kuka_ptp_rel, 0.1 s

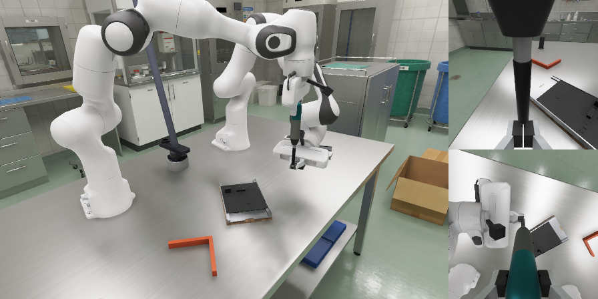R joints 28 23 18 88 -7 71 32, 548 100 342, -1 1 -100, 26 -97 -1, 31. L joints 1 25 9 133 101 67 22, 547 114 132, 16 -96 -24, -99 -17 0, 1. Camera 964 -655 585, -64 65 -41, 73 69 -5

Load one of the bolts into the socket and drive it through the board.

R: GRIP(0.2)
L: GRIP(16.2)
